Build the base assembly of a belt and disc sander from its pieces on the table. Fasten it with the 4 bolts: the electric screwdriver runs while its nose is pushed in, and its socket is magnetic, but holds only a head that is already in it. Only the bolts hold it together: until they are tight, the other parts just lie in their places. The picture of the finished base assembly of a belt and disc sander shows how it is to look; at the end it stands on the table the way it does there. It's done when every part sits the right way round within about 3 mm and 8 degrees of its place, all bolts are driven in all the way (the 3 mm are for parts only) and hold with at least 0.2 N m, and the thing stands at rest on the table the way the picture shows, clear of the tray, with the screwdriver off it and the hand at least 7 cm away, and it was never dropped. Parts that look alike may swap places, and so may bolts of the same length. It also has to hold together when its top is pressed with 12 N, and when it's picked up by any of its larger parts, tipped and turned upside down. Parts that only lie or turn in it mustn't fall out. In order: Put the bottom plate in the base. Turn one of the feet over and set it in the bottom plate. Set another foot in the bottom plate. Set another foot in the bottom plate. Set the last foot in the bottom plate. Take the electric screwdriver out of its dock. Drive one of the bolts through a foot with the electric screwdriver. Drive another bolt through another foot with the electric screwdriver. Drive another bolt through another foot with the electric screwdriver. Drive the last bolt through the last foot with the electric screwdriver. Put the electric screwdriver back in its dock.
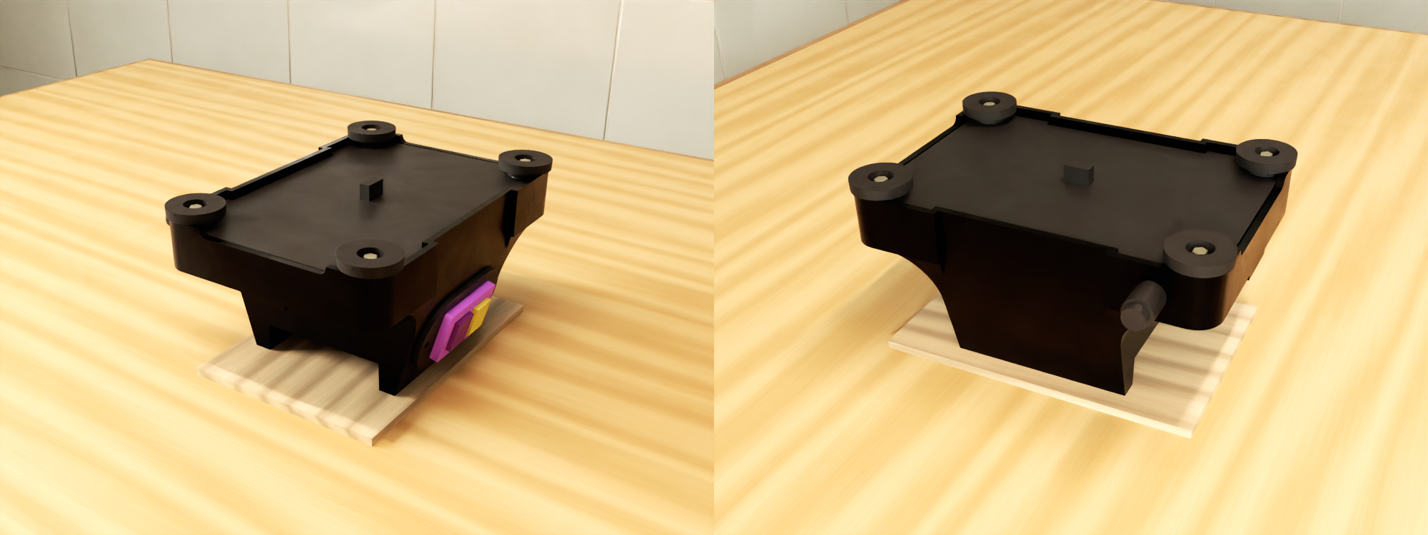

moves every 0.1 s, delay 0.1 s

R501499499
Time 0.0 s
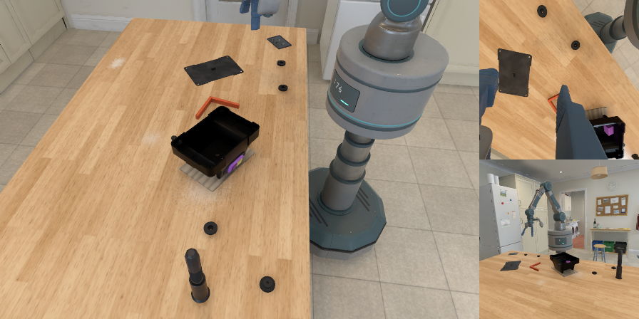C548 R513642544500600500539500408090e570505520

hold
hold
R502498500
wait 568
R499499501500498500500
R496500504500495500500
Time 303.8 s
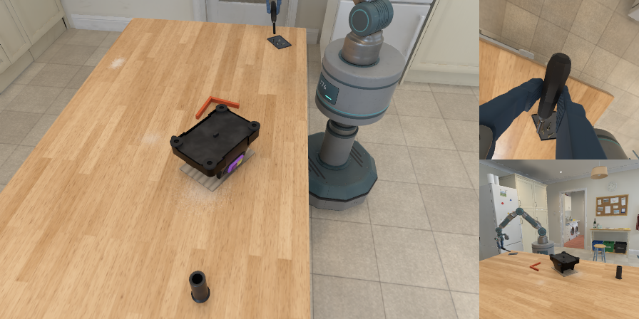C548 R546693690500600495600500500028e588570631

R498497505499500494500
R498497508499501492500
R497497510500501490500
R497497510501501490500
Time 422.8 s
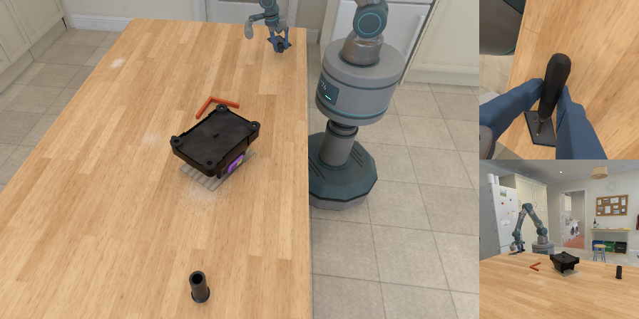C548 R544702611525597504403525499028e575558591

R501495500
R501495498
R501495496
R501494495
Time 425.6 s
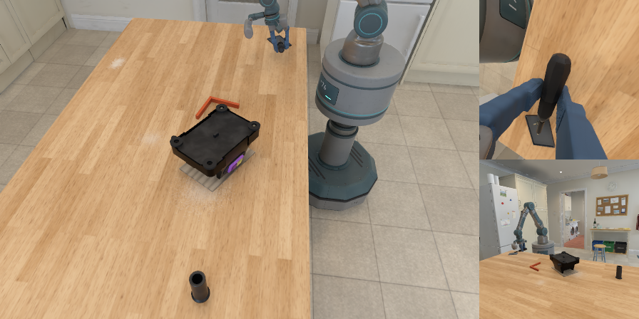C548 R543697602525597504403525499028e578555586

hold
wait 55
R501497500
R501493499
R500487498500500501500
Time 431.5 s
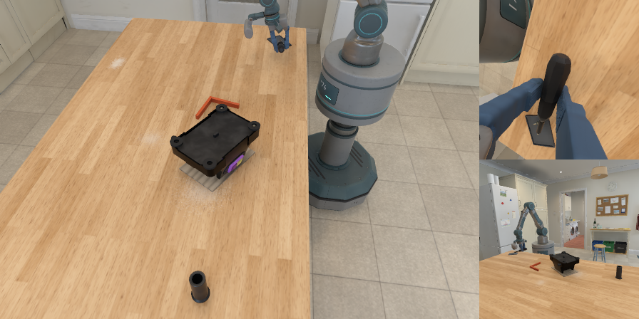C548 R543696602525597504403525499028e579555586

R493478491498502502500
R486470483496504503500
R477468474494507505500
R471469468492508507500
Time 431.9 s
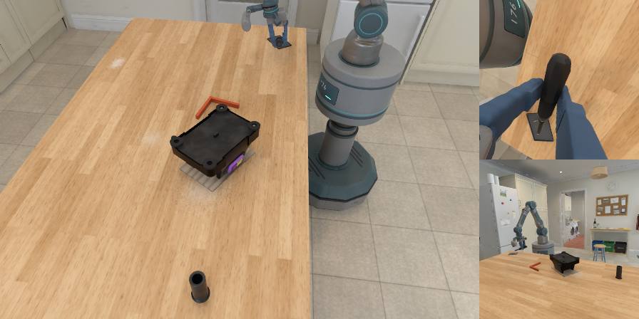C548 R537686596520598497402520503028e586551583

R467470464490509507500
R466472463489509507500
R465473462489509508500
R465474462489509509500
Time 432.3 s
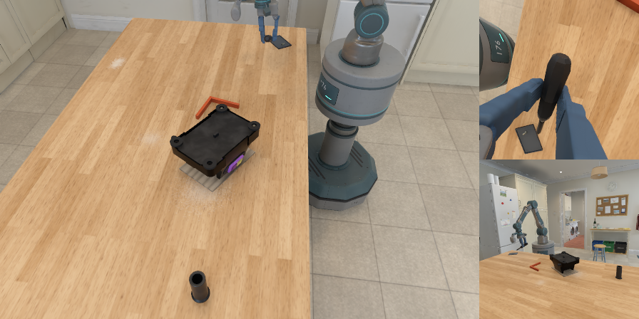C548 R523674580508598481402511514028e589550580

R465474462488508509500
R465474462487508509500
R465474462487508508500
R465473462487508508500
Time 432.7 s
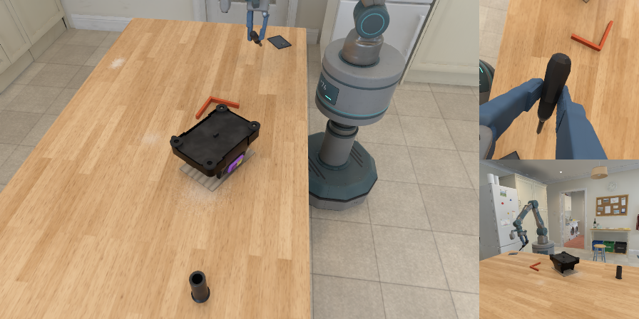C548 R507664563493593463403503525028e589549578

R465473462487508509500
R465473462487508509500
R465473462487508509500
R465473462486508509500
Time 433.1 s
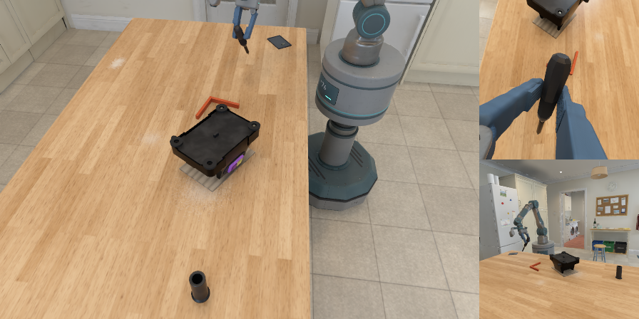C548 R492653546477583448407497536028e588550575

R465472463486507508500
R465471463486507508500
R466472463485507509500
R467472462484507509500
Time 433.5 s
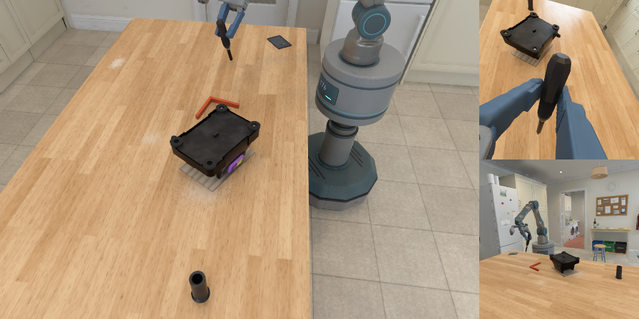C548 R477642530463567435411495546028e584552573

R466470463484508508500
R466471464485507508500
R469472467486506507500
R473475471487506506500
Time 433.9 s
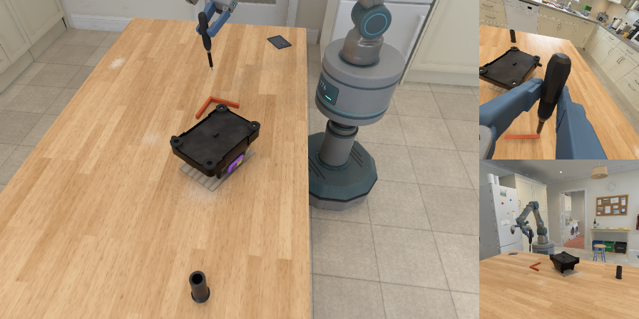C548 R462630514450547427417497555028e578555569

R480480478489505505500
R487486485492504504500
R494492493
R499496498
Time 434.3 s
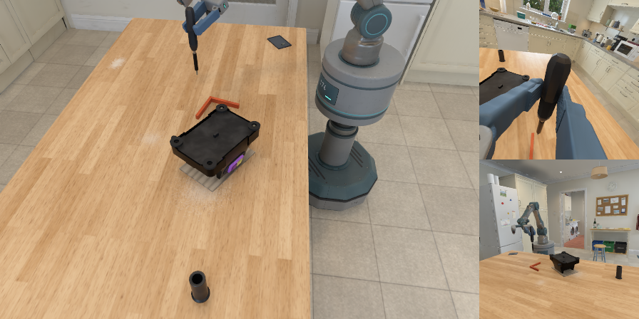C548 R456625507444535425420499560028e575556566

hold
hold
R501498500499500500500
hold
hold
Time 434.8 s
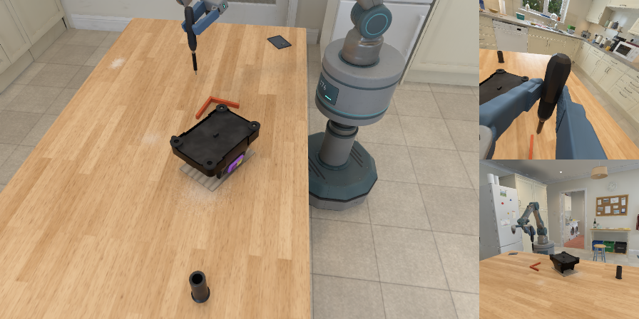C548 R455625507444535425420500560028e575557566

R502498500 B503505500
B508514500
B514525500
B520534500
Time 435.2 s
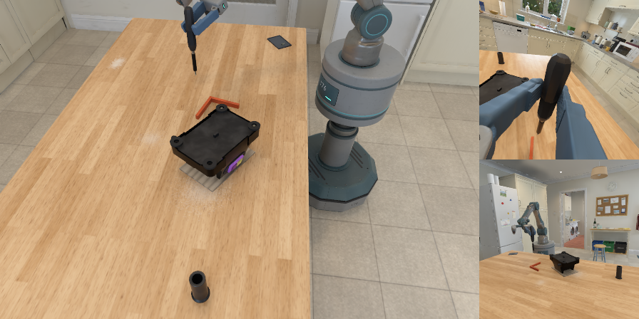C548 R455625503444535425420500560028e574557560

B524542499
B528549499
B530553500
B532556500
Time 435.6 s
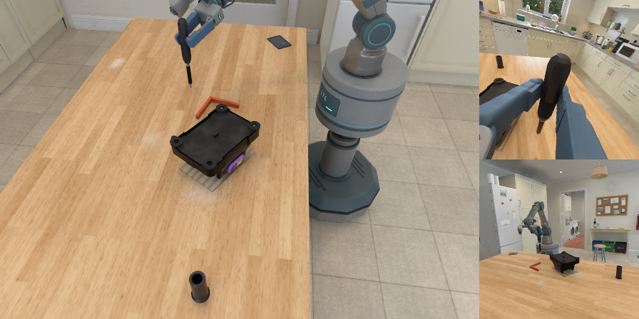C548 R452625481443535425420500560028e571557537

B533557500
B532556500
B530552500
B527547500
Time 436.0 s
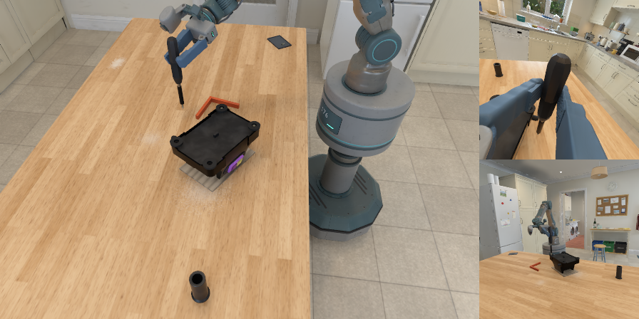C548 R449625453443535425420500560028e568557509

B523540500
B518532500
B512522499
B507512499
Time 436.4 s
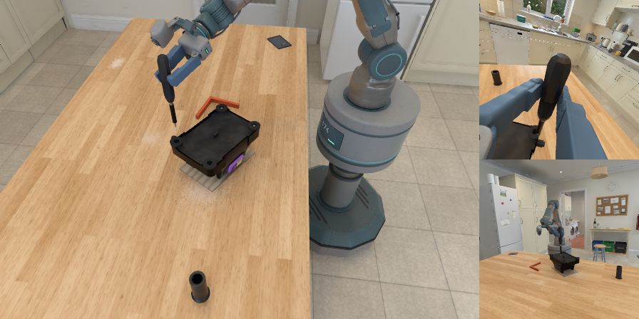C548 R447625435443535425420500560028e566556493

hold
hold
hold
hold
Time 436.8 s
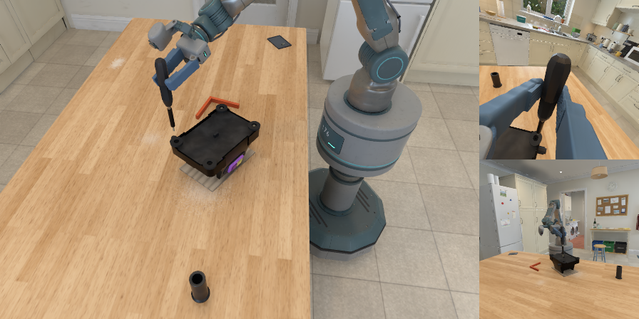C548 R446625433443535425420500560028e566556492

hold
hold
hold
hold
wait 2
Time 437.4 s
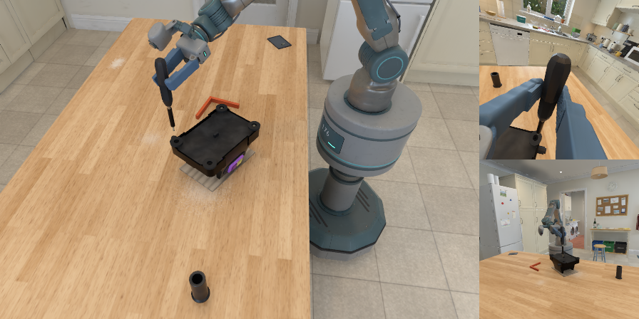C548 R446625433443535425420500560028e566557492

hold
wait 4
R502501499
R503505499
R503510498
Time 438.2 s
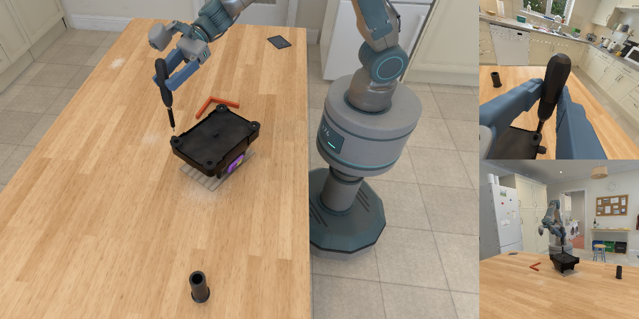C548 R446626433443535425420500561028e566557492

R503512498499499500500
R502511499
R501509500
R501506500
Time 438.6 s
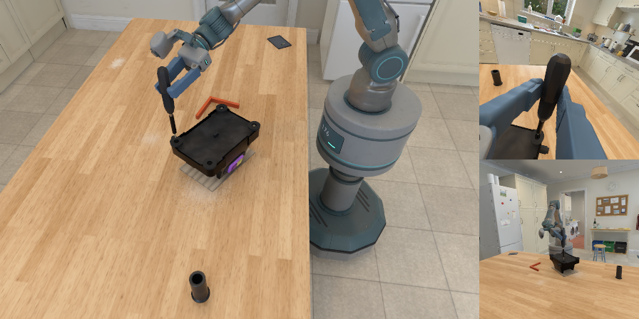C548 R447632433444534425420500560028e563558492

R502503500
R502500500
hold
hold
hold
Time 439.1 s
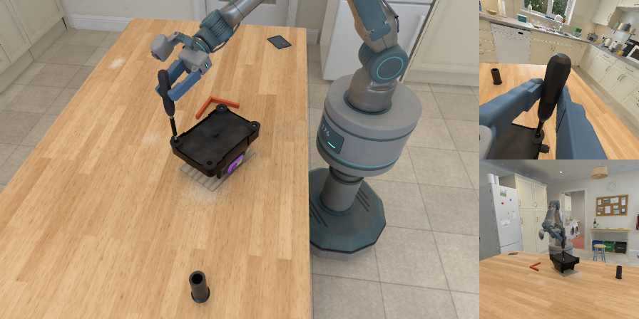C548 R447633433444534425420500560028e562559491

hold
hold
hold
hold
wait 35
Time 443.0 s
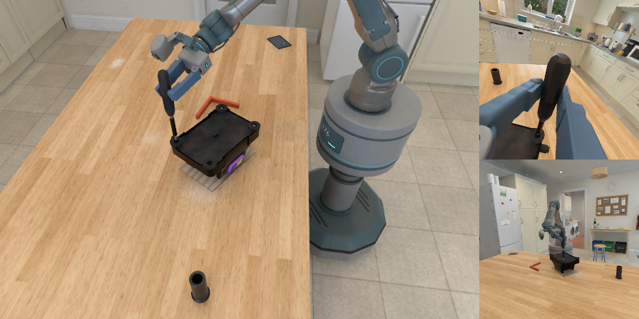C548 R447633433444534425420500560028e562559491

hold
hold
hold
hold
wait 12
